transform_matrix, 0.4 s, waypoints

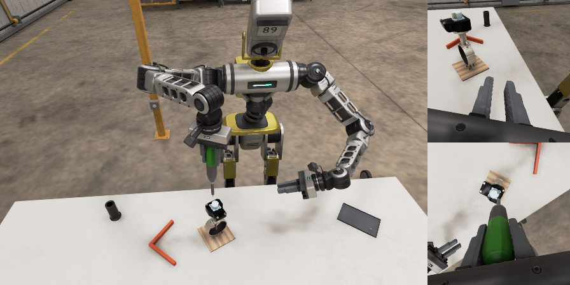R 475 -222 406, 0 0 -100, -40 -92 0, 30. L 418 38 174, -16 -91 -38, -94 26 -21, 18. Base. Camera 1019 -227 944, -76 2 -65, 5 100 -3
right matrix: 0.917 -0.399 0.003 0.475 -0.399 -0.917 -0.002 -0.222 0.003 0.000 -1.000 0.406; gripper: 0.030
left matrix: -0.290 -0.943 -0.161 0.418 -0.328 0.256 -0.909 0.038 0.899 -0.211 -0.383 0.174; gripper: 0.018
base: 0.000 0.000 0.000

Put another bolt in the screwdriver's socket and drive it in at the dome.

right matrix: 0.906 -0.423 0.009 0.485 -0.423 -0.906 -0.008 -0.231 0.012 0.003 -1.000 0.391; gripper: 0.001
left matrix: -0.506 -0.852 -0.132 0.442 -0.506 0.417 -0.755 0.131 0.699 -0.316 -0.642 0.144; gripper: 0.021
